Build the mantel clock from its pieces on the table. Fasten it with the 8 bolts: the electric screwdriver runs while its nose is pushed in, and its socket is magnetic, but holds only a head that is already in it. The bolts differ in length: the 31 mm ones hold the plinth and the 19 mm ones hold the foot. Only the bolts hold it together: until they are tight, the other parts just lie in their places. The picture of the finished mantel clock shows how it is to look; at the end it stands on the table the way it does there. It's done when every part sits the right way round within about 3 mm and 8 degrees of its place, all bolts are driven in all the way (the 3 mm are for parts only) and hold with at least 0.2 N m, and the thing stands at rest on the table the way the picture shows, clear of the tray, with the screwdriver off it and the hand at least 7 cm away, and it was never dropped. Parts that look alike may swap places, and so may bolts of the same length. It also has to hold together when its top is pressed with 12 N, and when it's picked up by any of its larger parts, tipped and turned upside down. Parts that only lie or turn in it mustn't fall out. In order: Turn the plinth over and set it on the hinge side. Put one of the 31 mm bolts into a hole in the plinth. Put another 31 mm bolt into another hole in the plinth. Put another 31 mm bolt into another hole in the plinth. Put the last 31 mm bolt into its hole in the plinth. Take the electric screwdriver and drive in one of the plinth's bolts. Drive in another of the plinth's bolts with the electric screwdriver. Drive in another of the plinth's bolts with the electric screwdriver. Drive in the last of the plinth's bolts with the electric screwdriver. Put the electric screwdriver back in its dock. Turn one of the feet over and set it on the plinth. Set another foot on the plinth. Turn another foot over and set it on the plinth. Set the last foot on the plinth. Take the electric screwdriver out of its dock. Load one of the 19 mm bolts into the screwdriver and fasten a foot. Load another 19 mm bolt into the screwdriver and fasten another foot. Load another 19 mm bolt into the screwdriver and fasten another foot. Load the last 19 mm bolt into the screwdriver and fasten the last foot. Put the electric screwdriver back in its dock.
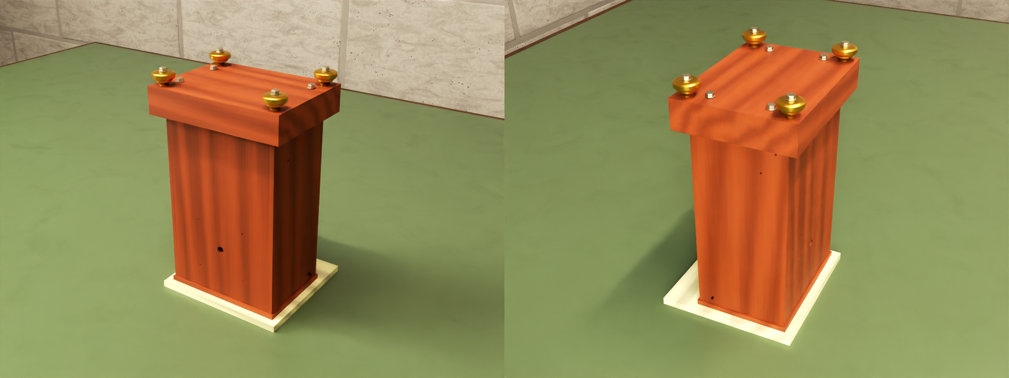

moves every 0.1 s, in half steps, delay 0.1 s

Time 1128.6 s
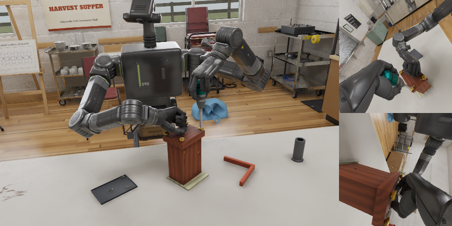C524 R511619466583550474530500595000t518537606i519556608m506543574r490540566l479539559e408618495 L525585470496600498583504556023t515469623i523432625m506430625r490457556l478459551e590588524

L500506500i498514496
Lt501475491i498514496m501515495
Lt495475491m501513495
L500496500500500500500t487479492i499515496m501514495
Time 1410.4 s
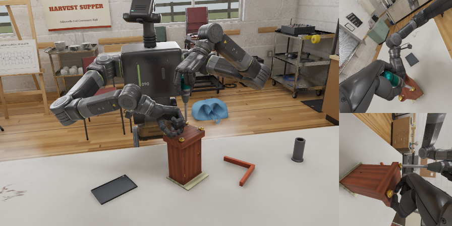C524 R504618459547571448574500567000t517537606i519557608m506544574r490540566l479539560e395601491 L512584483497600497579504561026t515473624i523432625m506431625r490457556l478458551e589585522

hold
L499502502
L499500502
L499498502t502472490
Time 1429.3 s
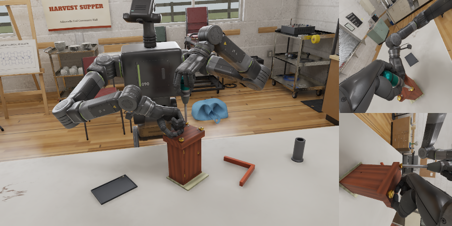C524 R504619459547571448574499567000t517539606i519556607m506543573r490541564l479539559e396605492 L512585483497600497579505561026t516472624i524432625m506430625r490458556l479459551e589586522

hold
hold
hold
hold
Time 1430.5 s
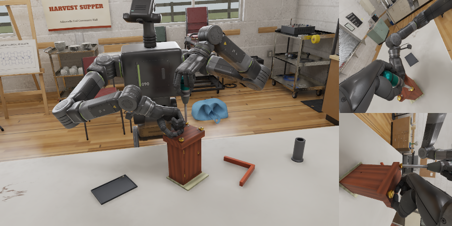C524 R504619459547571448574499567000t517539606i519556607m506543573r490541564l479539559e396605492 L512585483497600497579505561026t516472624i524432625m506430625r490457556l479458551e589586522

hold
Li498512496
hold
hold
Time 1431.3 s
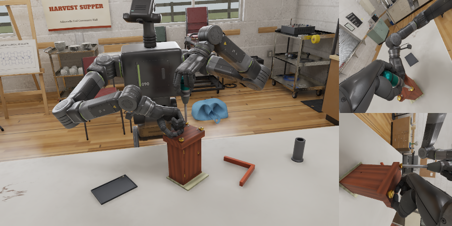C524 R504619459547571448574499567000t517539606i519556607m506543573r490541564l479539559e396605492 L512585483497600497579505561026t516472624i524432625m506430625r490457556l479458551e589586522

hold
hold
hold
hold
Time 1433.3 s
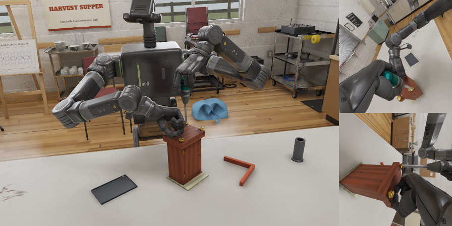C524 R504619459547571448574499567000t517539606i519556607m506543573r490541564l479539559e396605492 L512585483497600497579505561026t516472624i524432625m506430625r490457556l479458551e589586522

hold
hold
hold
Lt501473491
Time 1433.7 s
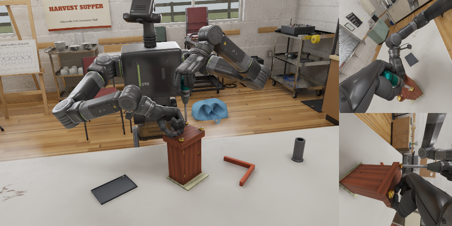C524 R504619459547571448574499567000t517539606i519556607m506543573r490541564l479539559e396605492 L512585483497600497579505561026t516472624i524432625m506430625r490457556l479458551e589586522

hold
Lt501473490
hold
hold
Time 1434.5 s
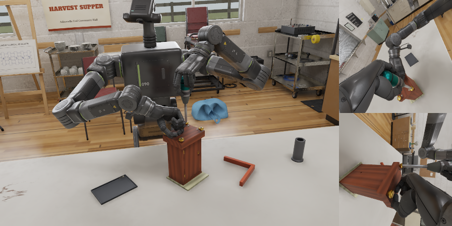C524 R504619459547571448574499567000t517539606i519556607m506543573r490541564l479539559e396605492 L512585483497600497579504561026t515472624i524432625m506430625r490457556l479458551e589586522

hold
Lt502473490
hold
hold
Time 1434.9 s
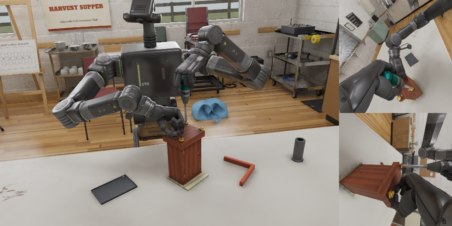C524 R504619459547571448574499567000t517539606i519556607m506543573r490541564l479539559e396605492 L512585483497600497579504561026t516472624i524432625m506430625r490457556l479458551e589586522

hold
hold
hold
hold
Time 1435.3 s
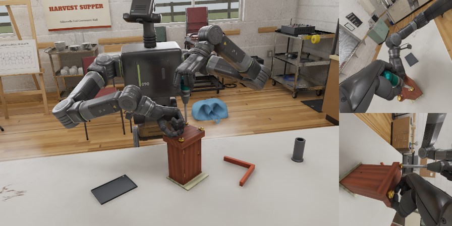C524 R504619459547571448574499567000t517539606i519556607m506543573r490541564l479539559e396605492 L512585483497600497579504561026t516472624i524432625m506430625r490457556l479458551e589586522

hold
hold
Li497512497
hold
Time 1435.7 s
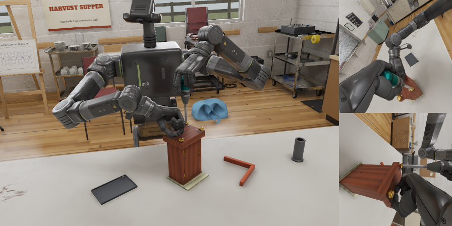C524 R504619459547571448574499567000t517539606i519556607m506543573r490541564l479539559e396605492 L512585483497600497579504561026t516472624i524432625m506430625r490457556l479458551e589586522

hold
hold
hold
hold
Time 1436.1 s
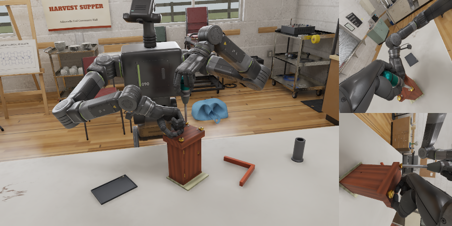C524 R504619459547571448574499567000t517539606i519556607m506543573r490541564l479539559e396605492 L512585483497600497579505561026t516472624i523432625m506430625r490457556l479458551e589586522

hold
hold
hold
hold
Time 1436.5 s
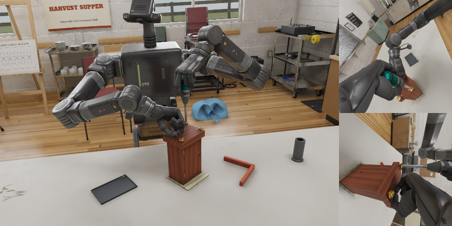C524 R504619459547571448574499567000t517539606i519556607m506543573r490541564l479539559e396605492 L512585483496600497579505561026t516472624i523432625m506430625r490457556l479458551e589586522

hold
hold
hold
hold
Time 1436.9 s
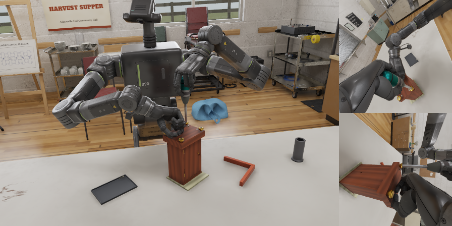C524 R504619459547571448574499567000t517539606i519556607m506543573r490541564l479539559e396605492 L512585483496600497579505561026t516472624i523432625m506430625r490457556l479458551e589586522

Lt501474490
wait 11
Li499513496
hold
hold
Lt500474490
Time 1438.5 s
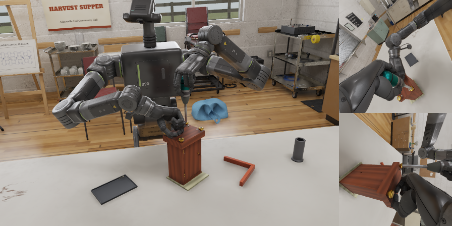C524 R504619459547571448574499567000t517539606i519556607m506543573r490541564l479539559e396605492 L512585483497600497579505561026t516472624i523432625m506430625r490457556l479458551e589586522

hold
hold
hold
hold
hold
hold
Lt501473490
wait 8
Lt502473490
hold
hold
hold
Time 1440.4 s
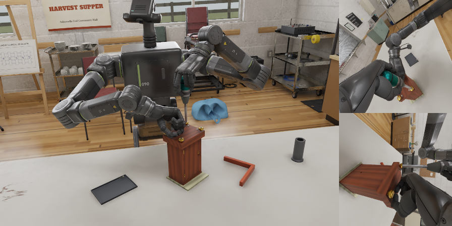C524 R504619459547571448574499567000t517539606i519556607m506543573r490541564l479539559e396605492 L512585483497600497579505561026t515472624i523432625m506430625r490457556l479458551e589586522

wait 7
L499490502
L499480502
R497510501 L497462501
R497508501m500500499l500500499 L497448501i498512497
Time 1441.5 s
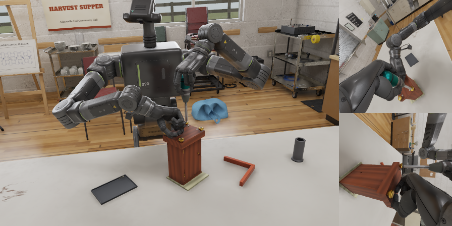C524 R504619459547571448574499567000t517539605i519556607m506543573r490541564l479539559e396605492 L512582483497600497579504561026t515472624i523432625m506430625r490457556l479458551e589584521

R497504501 L496450503
R497492501r500500499 L499460502
R495470502499496506500 L499476502
R494444504496492512500 L499486502
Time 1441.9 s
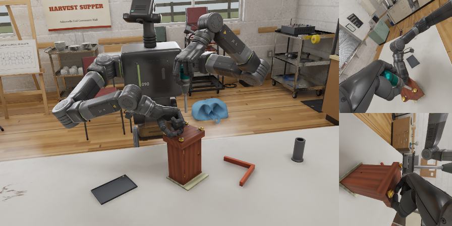C524 R503617459546572448574501568000t517539606i519556608m506543572r490541564l479539558e396603491 L512574483497600497579505561026t515472624i523432625m506430625r490457556l479458551e587579519

R482434509495486518500t500499500i500501500m500500502r500500502l500500502 L498492504
R466442514495480522500
R445474519494474529500
R430512523494468533500t500498500i499501500
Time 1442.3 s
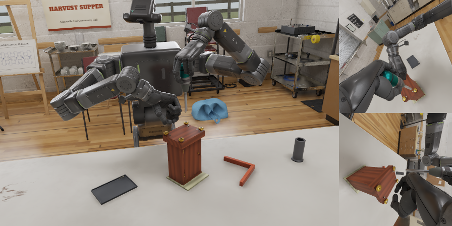C524 R496607462541577452562515577000t517538606i519557608m506543574r490541566l479539560e397592488 L512573483496600497579505561026t515472624i523432625m506430625r490457556l479458551e586578519

R426540523494462538500
R426556521497456541500t500498500i499502500
R432564519500454543500i500501500
R438566516504454540500t500498500i500502500e509492496
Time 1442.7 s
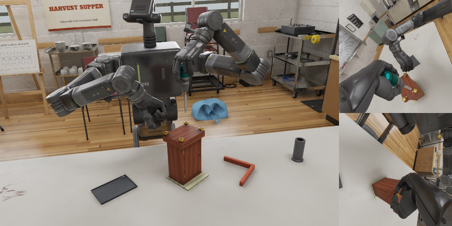C524 R482616466533585459534530589000t517536606i518558608m506543574r490541566l479539560e395590488 L512573483497600497579505561026t515472624i523432625m506430625r490457556l479458551e586578519

R441568515507452539500
R441572515512450538500
R441578515515452537500e519502494
R441584515518454534500e517484493
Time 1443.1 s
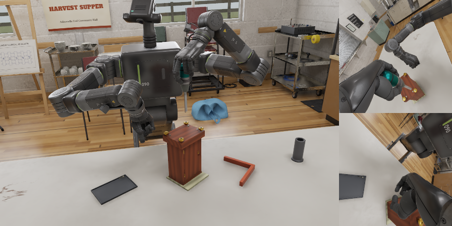C524 R469632469520595475491527596002t517534606i518560608m506543574r490541566l479539560e397590488 L512573483497600497579505561026t515472624i523432625m506430625r490457556l479458551e586578519

R441586510521460529500e518476491
R441586506521466524500e522480493
R447580502519474521500e523496494
R458568499515480514500
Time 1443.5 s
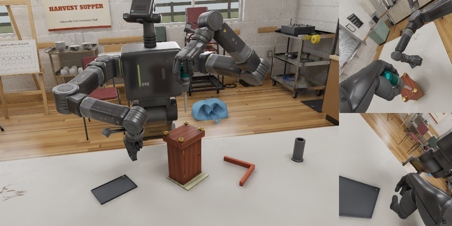C524 R456650471504600493461508592002t517534606i518560608m506543574r490541566l479539560e400587486 L512573483497600497579505561026t515472624i523432625m506430625r490457556l479458551e586578519

R470558498510488507500
R480542494
R488524496499500502500
R494512499
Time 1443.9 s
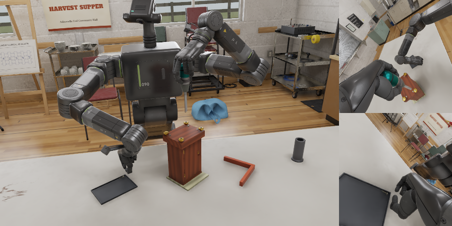C524 R450662470500600500454500589002t517534606i518560608m506543574r490541566l479539560e403591486 L512573483497600497579505561026t515472624i523432625m506430625r490457556l479458551e587578519

hold
hold
hold
hold
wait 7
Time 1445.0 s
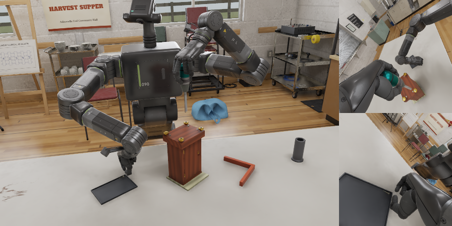C524 R449663470499600499454500589002t517534606i518560608m506543574r490541566l479539560e403592486 L512573483497600497579505561026t515472624i523432625m506430625r490457556l479458551e587578519

hold
hold
hold
Lm500516494
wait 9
Lt503473490
hold
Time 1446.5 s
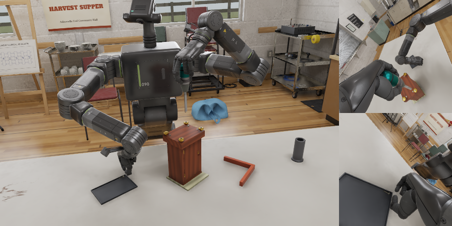C524 R449663470499600499454500589002t517534606i518560608m506543574r490541566l479539560e403592486 L512573483497600497579505561026t515472624i523432625m507430625r490457556l479458551e587578519

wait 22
Lt502474491
hold
hold
hold
hold
hold
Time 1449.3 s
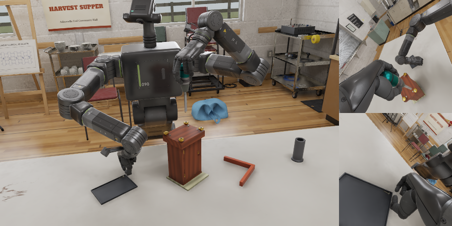C524 R449663470499600499454500589002t517534606i518560608m506543574r490541566l479539560e403592486 L512573483497600497579505561026t515473624i523432625m507430625r490457556l479458551e587578519

Lm499515494
Lt502473490
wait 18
Lt501473490
hold
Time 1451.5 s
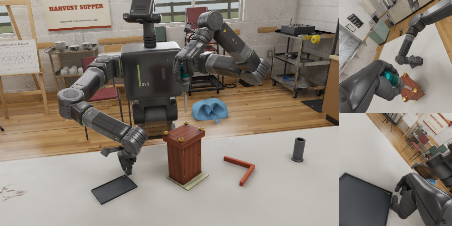C524 R449663470499600499454500589002t517534606i518560608m506543574r490541566l479539560e403592486 L512573483497600497579505561026t515472624i523432625m506430625r490457556l479458551e587578519

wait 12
Lt502473490
hold
hold
hold
hold
hold
hold
hold
hold
hold
hold
hold
Lt503473490
hold
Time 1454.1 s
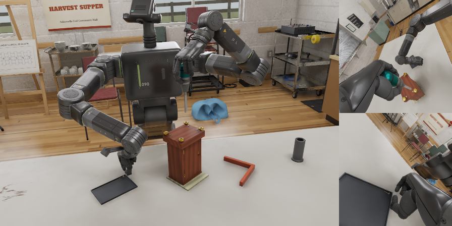C524 R449663470499600499454500589002t517534606i518560608m506543574r490541566l479539560e403592486 L512573483497600497579505561026t515472624i523432625m506430625r490457556l479458551e587578519

hold
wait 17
Lt502473490
R496502500500498500500
R490506497
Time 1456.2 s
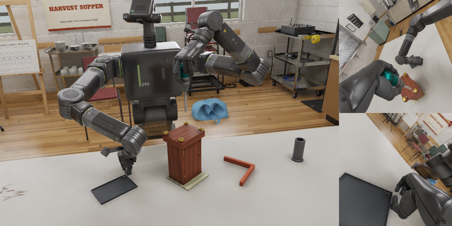C524 R449663470499600499454500589002t517534606i518560608m506543574r490541566l479539560e403592486 L512573483497600497579505561026t515472624i523432625m506430625r490457556l479458551e587578519

R488512496501498498500
R487514495501498498500
R490514497
R496510500
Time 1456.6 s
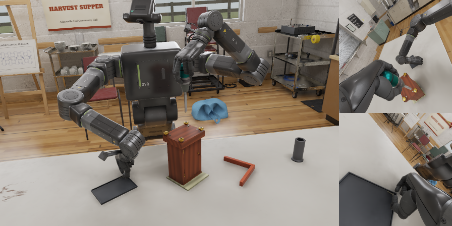C524 R447666469500600500453500588002t517534606i518560608m506543574r490541566l479539560e402594487 L512573483497600497579505561026t515472624i523432625m506430625r490457556l479458551e587578519

R501506498500508500500
R503500495500520500500e502498501
R504498493498530499500
R503500490498536499500
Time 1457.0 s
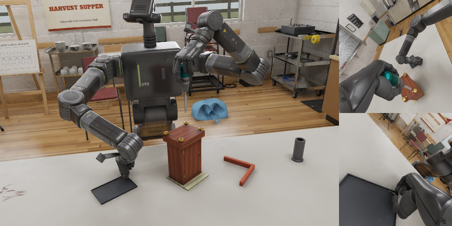C524 R447667468500600500461500592002t517534606i518560608m506543574r490541566l479539560e403594487 L512573483497600497579505561026t515472624i523432625m506430625r490457556l479458551e586578519

R501500489500540500500
R501500489500540500500
R501500489500540500500
R501500489498540499500i499501501
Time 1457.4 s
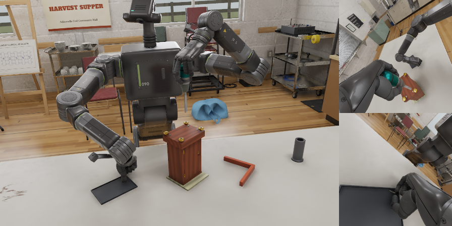C524 R448668465499600500493500600002t517534606i518560608m506543574r490541566l479539560e400596488 L512573483497600497579505561026t515472624i523432625m506430625r490457556l479458551e587578519

R499498488498540499500e482500504
R497496489500540500500
R497496489500540500500
R498498490499540497500
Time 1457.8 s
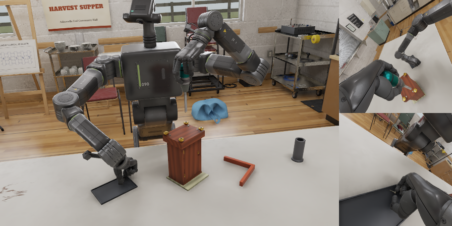C524 R448667462499600500523500597003t517534606i518561608m506543574r490541566l479539560e396597489 L512573483497600497579505561026t515472624i523432625m506430625r490457556l479458551e587578519

R496498491498536499500
R496498494500530500500
R497498496500520500500
hold
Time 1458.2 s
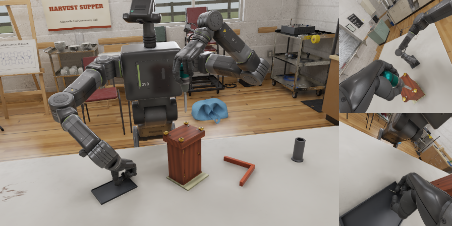C524 R447668461499600500543500590003t517534606i518561608m506543574r490541566l479539560e393597491 L512573483497600497579505561026t515472624i523432625m506430625r490457556l479458551e587578519

hold
hold
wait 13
Lt501473490
hold
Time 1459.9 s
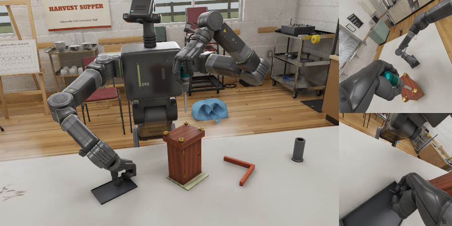C524 R447668461499600500545500590003t517534606i518561608m506543574r490541566l479539560e392597491 L512573483497600497579505561026t515472624i523432625m506430625r490457556l479458551e586578519

hold
hold
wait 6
Lt503473490
hold
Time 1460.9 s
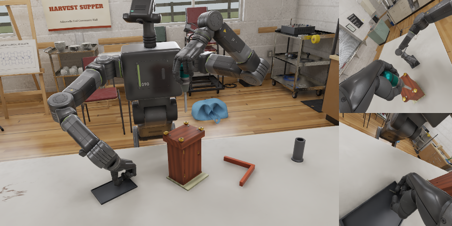C524 R447668461499600500545500590003t517534606i518561608m506543574r490541566l479539560e392597491 L512573483497600497579505561026t515472624i523432625m506430625r490457556l479458551e586578519

hold
hold
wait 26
R498496504501500498500
R495494506504502497500e497494501
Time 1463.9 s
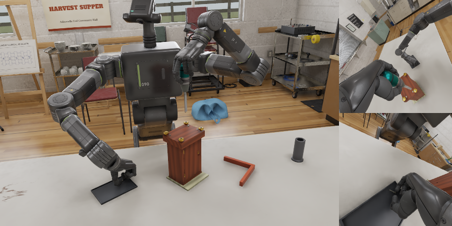C524 R447667461500600500545500590003t517534606i518561608m506543574r490541566l479539560e392597491 L512573483497600497579505561026t515472624i523432625m506430625r490457556l479458551e586578519

R491496509506502496500t500499500
R488498510507502495500
R489502512506502496500
R494502508
